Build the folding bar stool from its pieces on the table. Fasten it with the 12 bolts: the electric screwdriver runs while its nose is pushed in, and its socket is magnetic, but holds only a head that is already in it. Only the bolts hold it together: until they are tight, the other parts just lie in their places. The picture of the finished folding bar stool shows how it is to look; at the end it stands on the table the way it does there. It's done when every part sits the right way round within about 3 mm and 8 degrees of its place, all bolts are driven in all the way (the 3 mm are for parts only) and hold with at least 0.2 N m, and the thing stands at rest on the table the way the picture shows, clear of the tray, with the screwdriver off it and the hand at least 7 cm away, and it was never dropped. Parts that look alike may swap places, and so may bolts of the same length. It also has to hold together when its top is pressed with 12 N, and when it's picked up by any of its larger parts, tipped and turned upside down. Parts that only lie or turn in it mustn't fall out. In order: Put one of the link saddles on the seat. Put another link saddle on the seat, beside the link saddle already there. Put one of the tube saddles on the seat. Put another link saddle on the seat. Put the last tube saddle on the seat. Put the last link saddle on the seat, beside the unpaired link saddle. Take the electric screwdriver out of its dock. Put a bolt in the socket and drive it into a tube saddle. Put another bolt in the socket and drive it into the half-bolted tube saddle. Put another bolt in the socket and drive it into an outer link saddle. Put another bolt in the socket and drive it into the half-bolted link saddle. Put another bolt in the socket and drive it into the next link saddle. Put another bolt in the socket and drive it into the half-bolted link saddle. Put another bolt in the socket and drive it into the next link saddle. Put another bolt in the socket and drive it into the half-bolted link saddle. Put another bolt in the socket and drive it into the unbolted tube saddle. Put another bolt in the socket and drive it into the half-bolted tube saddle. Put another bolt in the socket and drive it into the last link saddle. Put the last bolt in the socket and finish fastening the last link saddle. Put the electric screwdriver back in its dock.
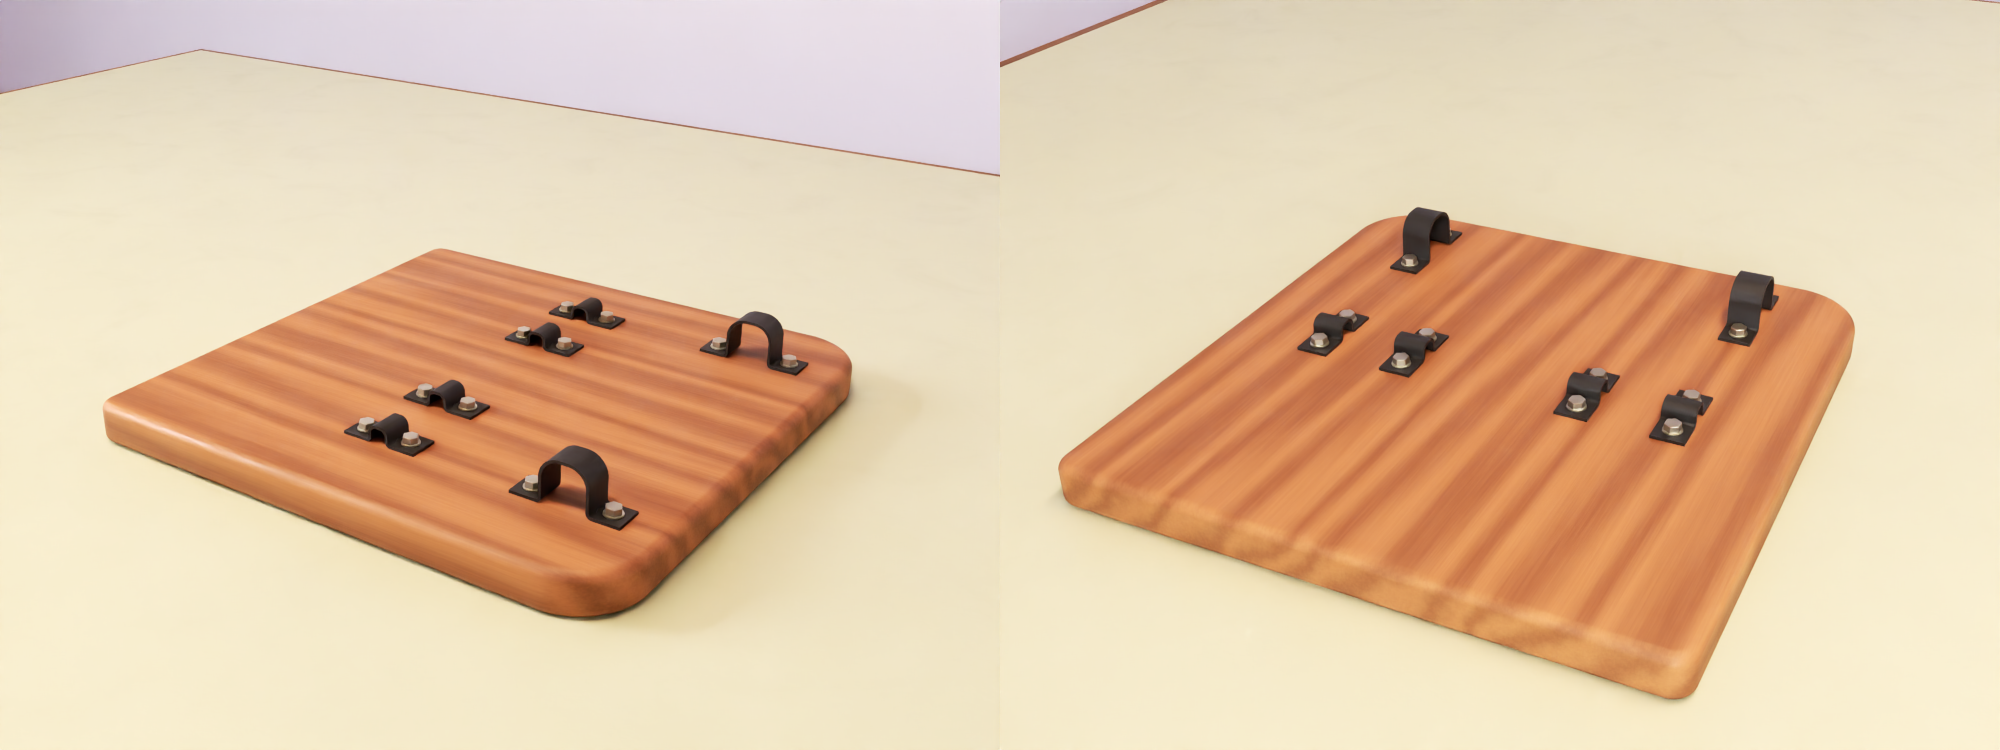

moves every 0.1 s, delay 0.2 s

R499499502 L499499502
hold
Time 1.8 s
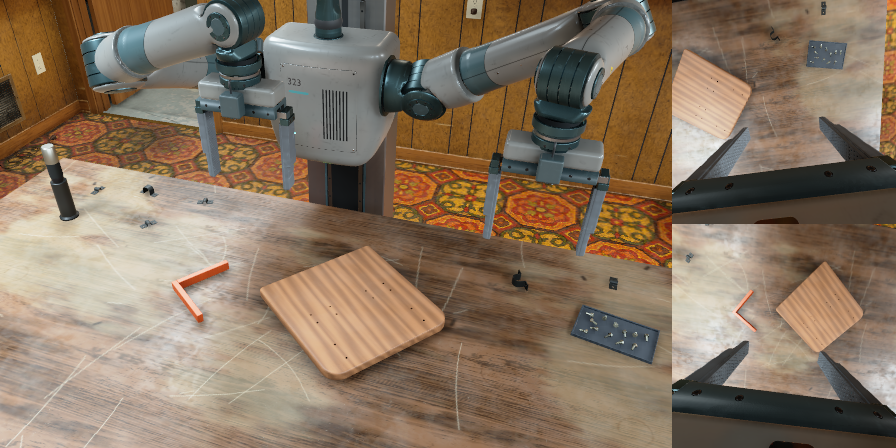C535 R459633475500600501594500467128e394597521 L571644441500600501594500467128e615579514

hold
hold
hold
L500498501
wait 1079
R500498501 L499498502
R500493501 L499493502e498494498
R500485501e502487499 L499485502e498486498
R499476502e501477499 L499475501e498476497
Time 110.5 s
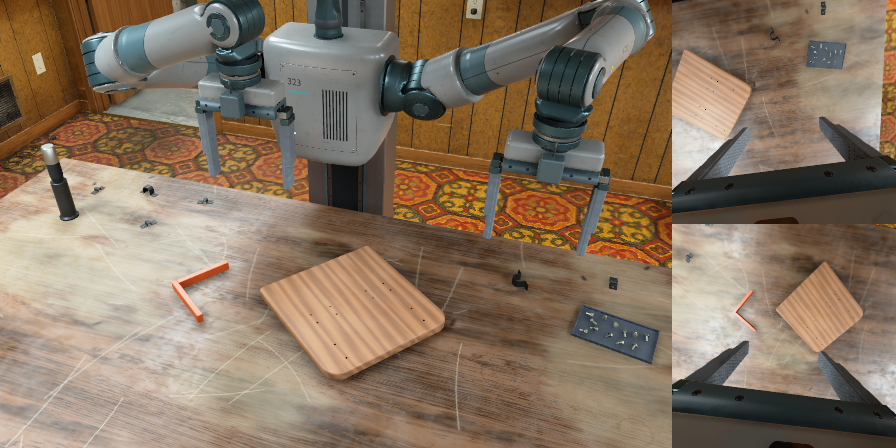C535 R459633475500600501594500466128e394597521 L571644441500600501594500467128e615579514

R499467502e501469499 L499467502e498468497
R499461502e501463499 L499460502e498462497
R499456501e501458498 L499456502e499457497
R499454501e501455498 L500453501e499454496
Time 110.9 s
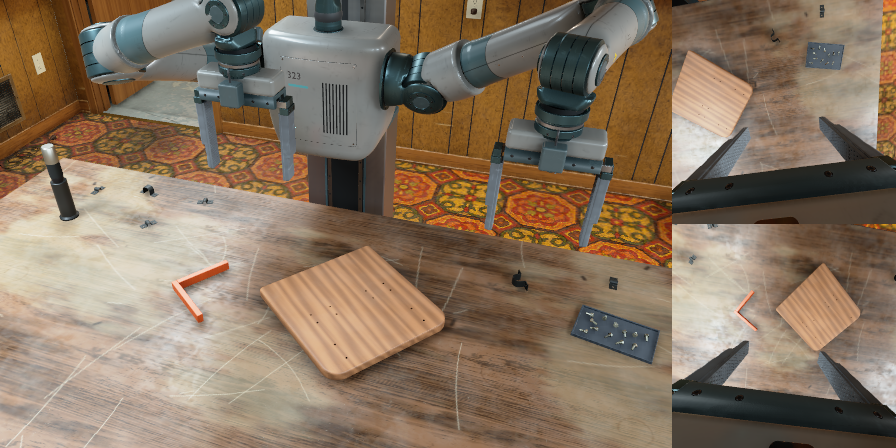C535 R459629475500600501594500467128e394591521 L571639441500600501594500467128e615573514

R499454502e500455497 L500453501e500453496
R499457502e499458496 L500456501e502454495
R500462502e498463495 L499462501e503459494
R500470501e498470494 L499470502e505466493
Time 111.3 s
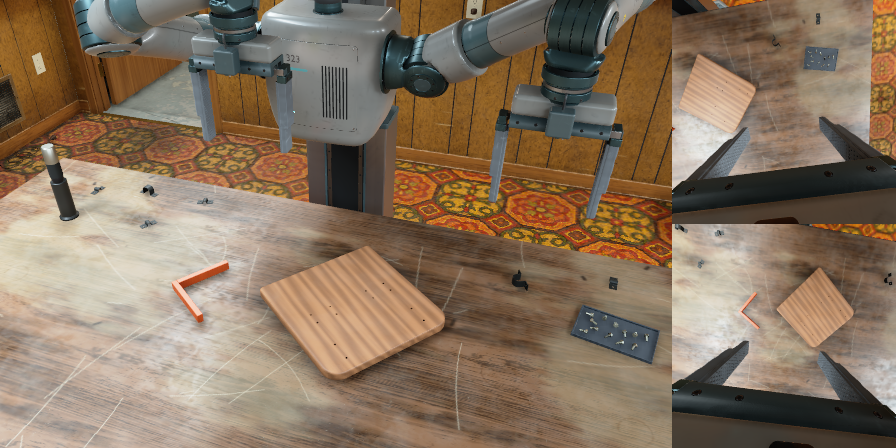C535 R459615475500600501594500466128e395578522 L571625441500600501594500467128e614561515

R500480501e498479493 L499479501e505475493
hold
hold
hold
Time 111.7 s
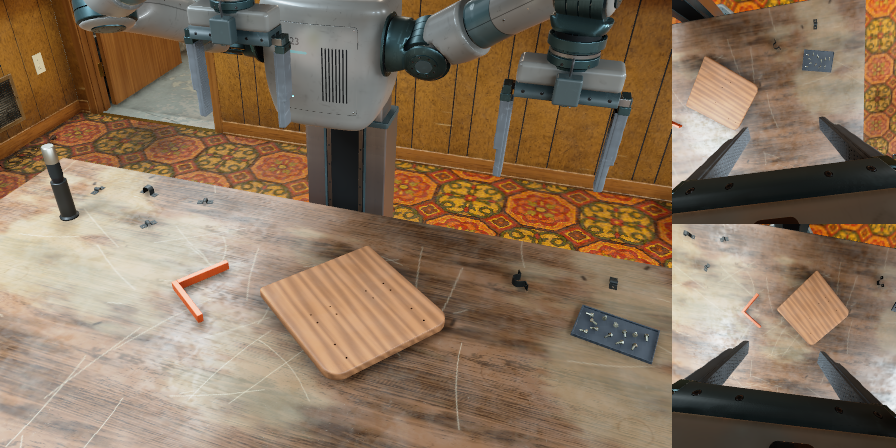C535 R459605475500600500594500466128e395568522 L571615441500600500594500467128e614551515

R499498502
hold
hold
hold
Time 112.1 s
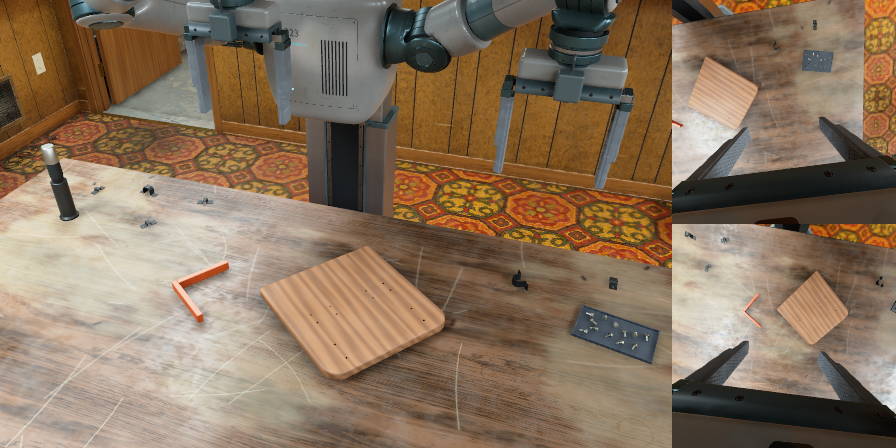C535 R459604475500600501594500467128e394567521 L571614440500600501594500467128e615549514

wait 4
B497504500
B492513500
B484525500
B478536500
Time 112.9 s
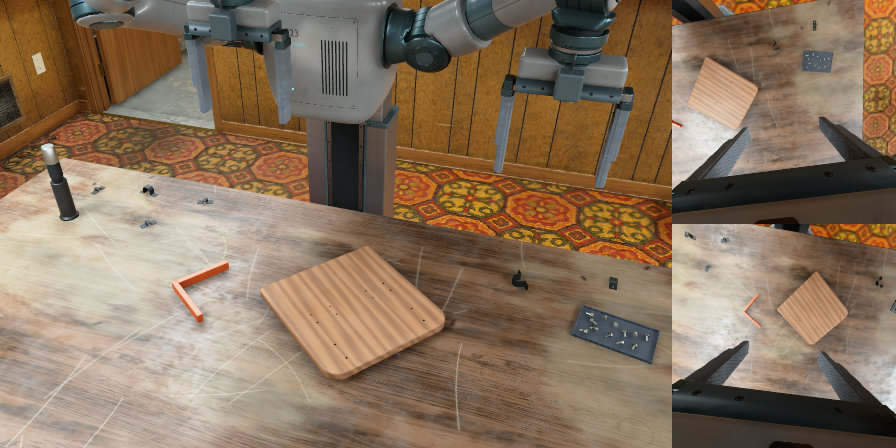C535 R459604475500600501594500467128e395567522 L572614441500600501594500467128e615549514

B472545501
B468551501
B464555501
B464557500
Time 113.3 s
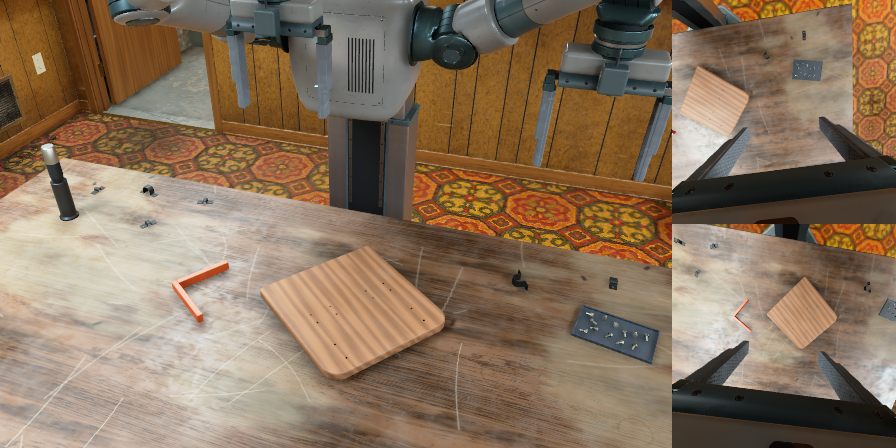C535 R478603479500600500594500467128e410567525 L590613445500600501594500467128e631550518

B465557500
B467553501
B470547501
B475539501
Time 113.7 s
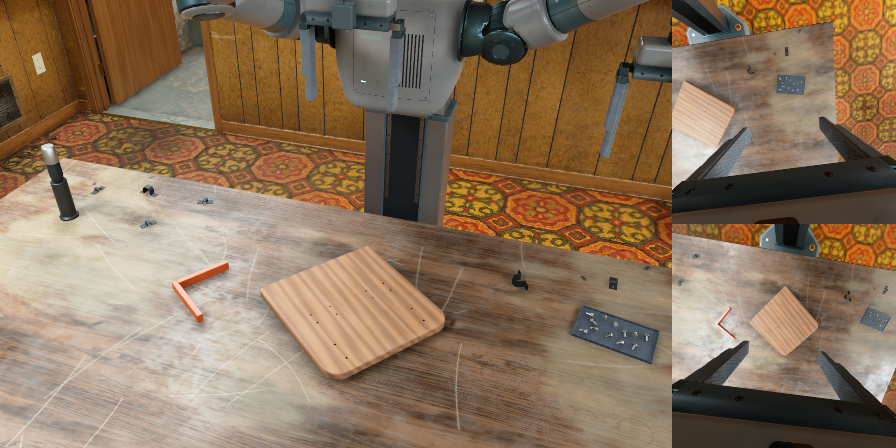C535 R501603484500600500594500467128e437567531 L614614450500600501594500467128e657549524

B482529500
B489517500
hold
hold
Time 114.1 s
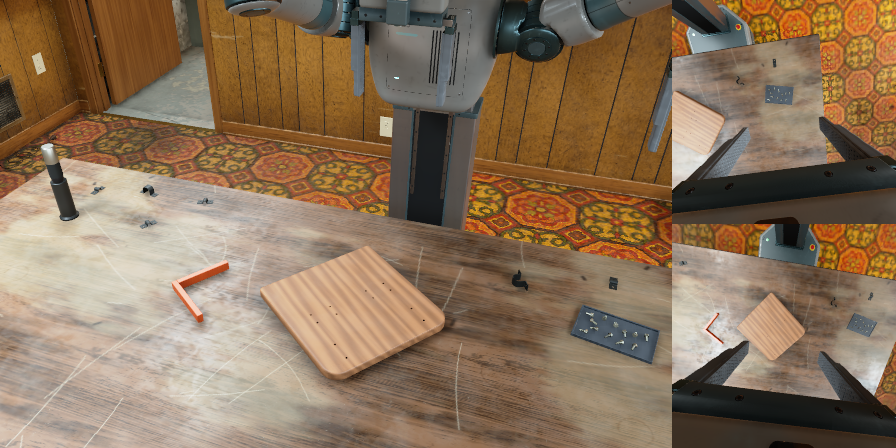C535 R521603489500600500594500467128e456567535 L634614455499600501595501467128e676549528

hold
hold
hold
hold
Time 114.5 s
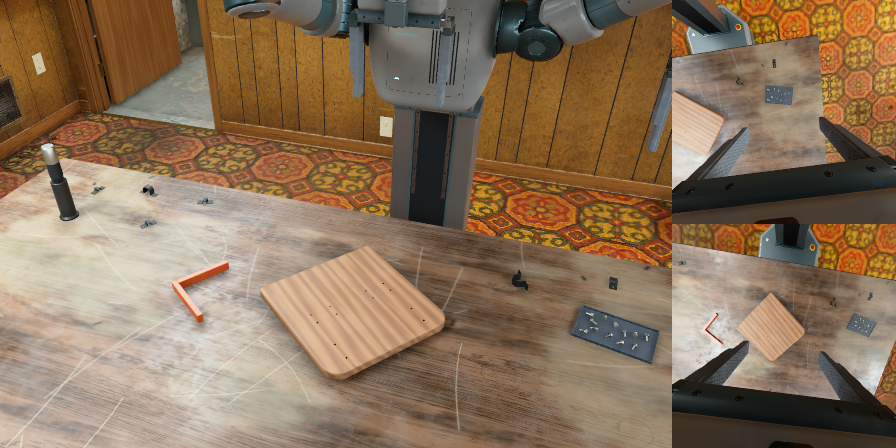C535 R521604489500600501594500467128e457567536 L634613455500600501594500467128e678549528

hold
hold
hold
hold
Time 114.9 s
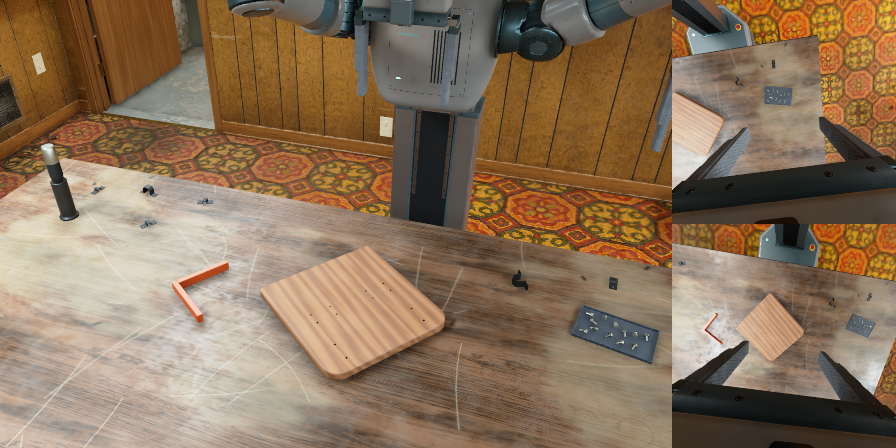C535 R523603489500600501594500467128e458567535 L635614455500600501595500467128e678549529

L500499502
hold
hold
hold
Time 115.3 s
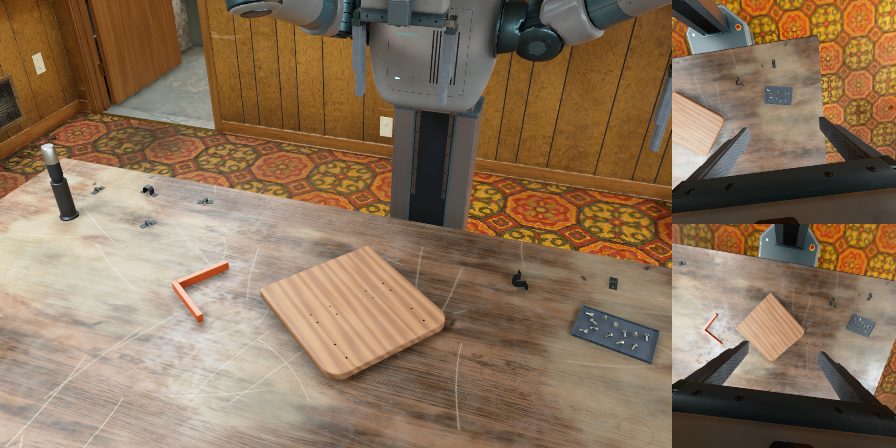C535 R522604489500600501594500467128e458567535 L635614455500600501594500467128e678549529

hold
hold
hold
hold
hold
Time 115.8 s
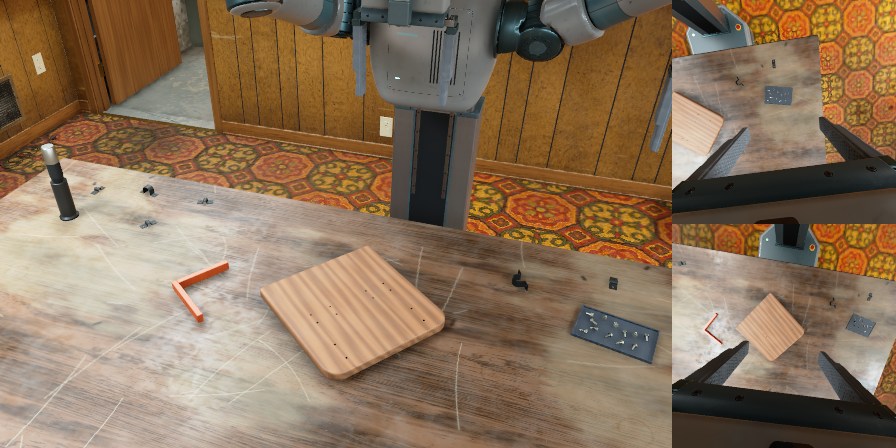C535 R522603489500600501594500467128e458567535 L635614455500600501594500467128e678549529

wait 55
L501499502
L504499503500499499500
L508500505
L513501507499498498500e505500505
L518503509499497498500
L522504511499496498500e509500512
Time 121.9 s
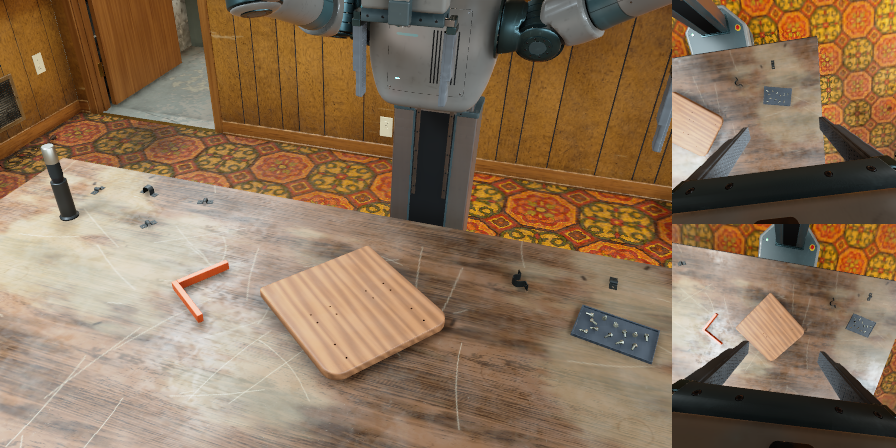C535 R522604489500600501594500467128e458567535 L636614456501600501595500468128e679550529

L526506513499496497500
L530507514499495497500e512502516
L532509517499495496500
L535511519499495497500e516504520
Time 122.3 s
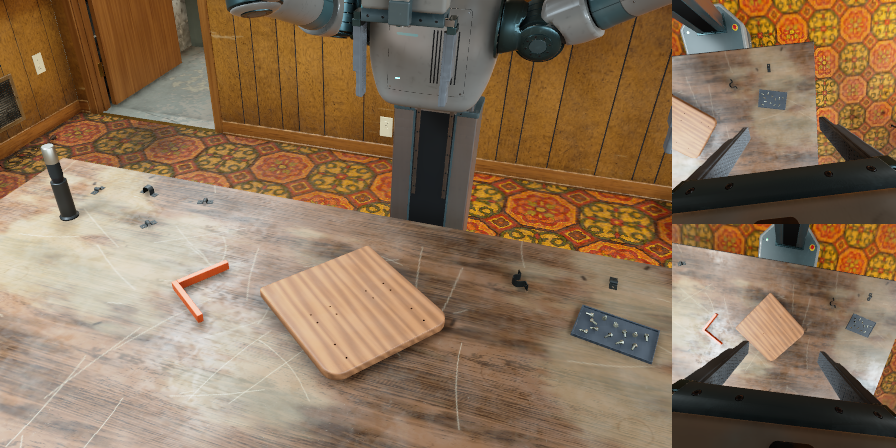C535 R522604489500600501594500467128e458567535 L643616458503600500596497471128e682550533

L536514522500495496500
L537517524500494497500e519508522
L536521526500494497500e520511523
L535524527500494497500
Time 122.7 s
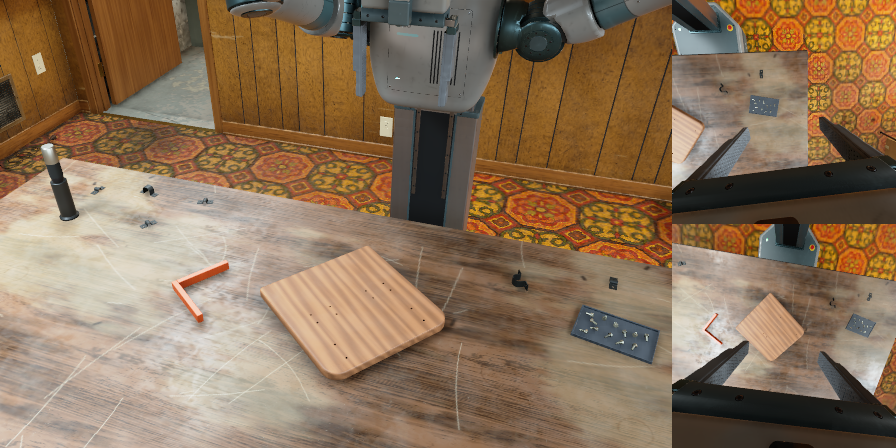C535 R522603489500600501594500467128e458567535 L654619463506600499597494477128e688552540

L533527529501495497500e520516523
L529530530501496498500
L526533530502496499500e520520522
L521536530
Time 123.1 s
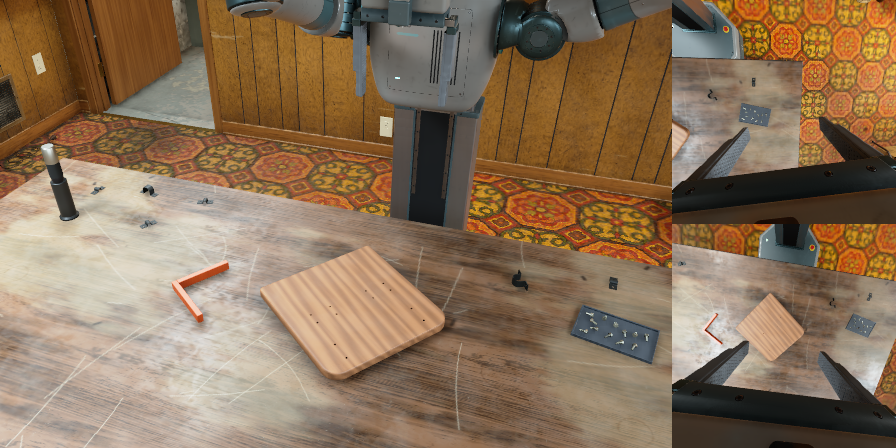C535 R522604489500600501594500467128e458567535 L665627471509600499598491482128e695556548

L517539530502498500500
L511541530e518528516
L505542529502500500500e517532514
L500542528502501501500e516534511
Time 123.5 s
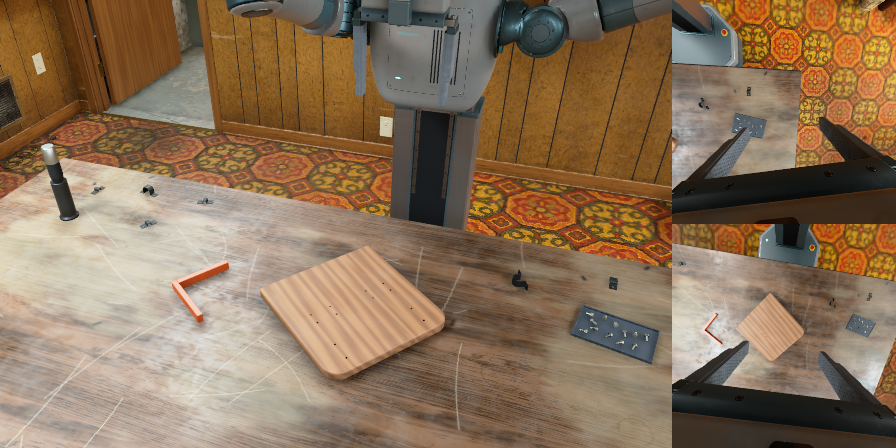C535 R522603489500600501594500467128e458567535 L672638479509600501599491485128e702563555

L494542526502502501500e514536508
L489541525502503502500e513536506
L485540523501504502500e511537503
L481538521501505502500e510536500
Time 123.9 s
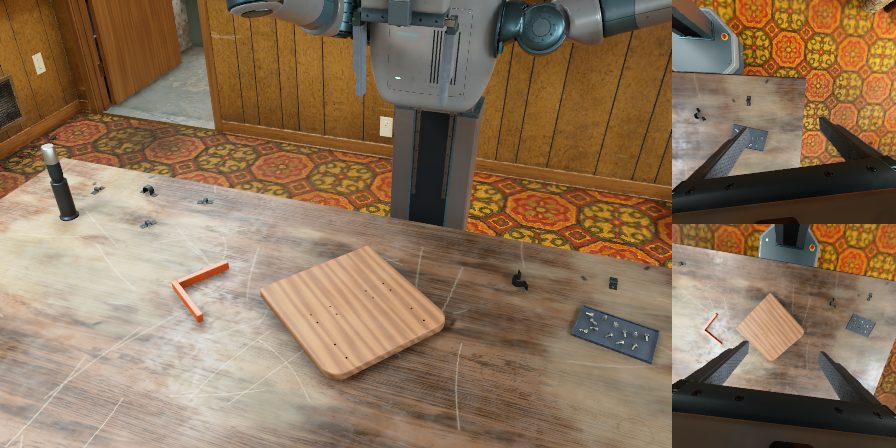C535 R522603489500600501594500467128e458567535 L672651487508600502599493484128e707572560

L477536519501506503500e508536498
L475533517500507503500e506534495
L473530515500507503500e505532494
L472527514500507502500e503530492
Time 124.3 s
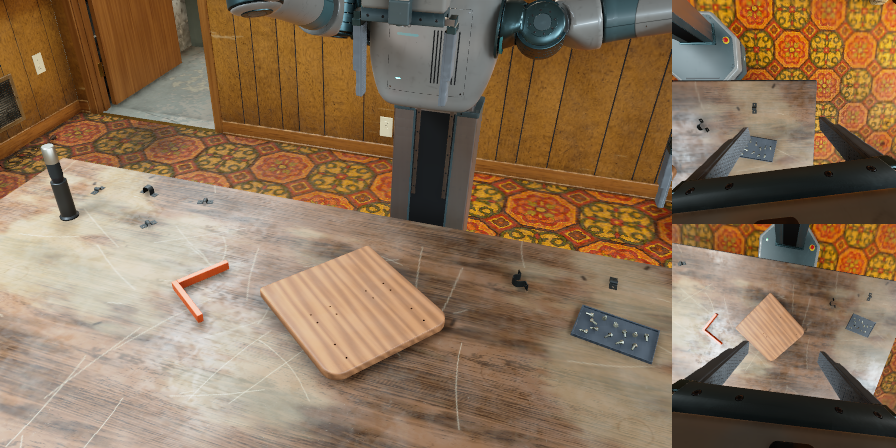C535 R522603489500600501594500467128e458567535 L667663493506600503598495479128e710582561

L471524513500507502500e501527490
L472521512500507502500e500525490
L473518511499507502500
L475515510499507502500e500519491
